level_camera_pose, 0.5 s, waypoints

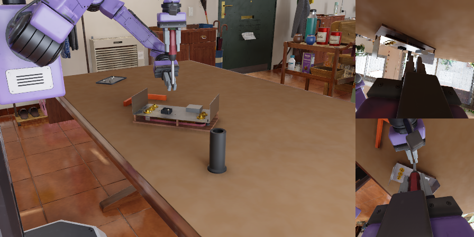R -23 164 1166, 0 100 -1, 96 0 27, 28. L -29 309 1180, 24 52 -82, 96 0 28, 9. Base. Camera 1155, -1 35 94, 100 2 0
R494541541500600499596500527028 L493577545524552418596500528009 B500500500

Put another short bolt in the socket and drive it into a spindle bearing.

R487542531499600500595500470000 L477580582492578438599499486010
